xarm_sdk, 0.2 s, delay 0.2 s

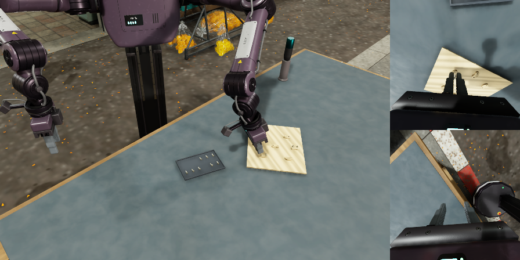R 504 -331 156, 0 0 -100, -100 0 0, 44. L 566 316 46, 2 33 -95, -100 0 -2, 6. Base. Camera 1271 -79 772, -75 18 -64, 24 97 -1
right.set_servo_cartesian([504.0, -331.2, 155.6, -179.9, 0.1, -90.1])
right.set_gripper_position(340)
left.set_servo_cartesian([565.7, 315.8, 45.7, -179.0, 19.0, -89.6])
left.set_gripper_position(45)
base.move(0.0, 0.0, 0.0)

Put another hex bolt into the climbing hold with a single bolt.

right.set_servo_cartesian([504.1, -331.2, 155.6, -179.9, 0.2, -90.1])
left.set_servo_cartesian([566.6, 317.5, 34.3, -178.9, 19.1, -89.6])
left.set_gripper_position(0)
